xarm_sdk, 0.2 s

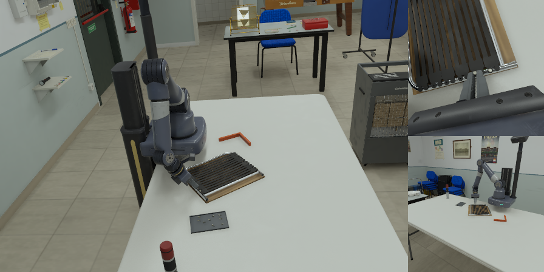R 148 -294 44, 43 30 -85, 57 -82 0, 6. Base. Camera 399 -1564 986, -13 87 -48, 99 9 -10
arm.set_servo_cartesian([147.8, -294.3, 44.3, 179.9, -31.4, 34.9])
arm.set_gripper_position(47)
base.move(0.0, 0.0, 0.0)

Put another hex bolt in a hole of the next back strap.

arm.set_servo_cartesian([146.5, -292.8, 40.7, 179.9, -31.4, 34.7])
arm.set_gripper_position(1)
base.move(0.0, 0.1, 0.0)
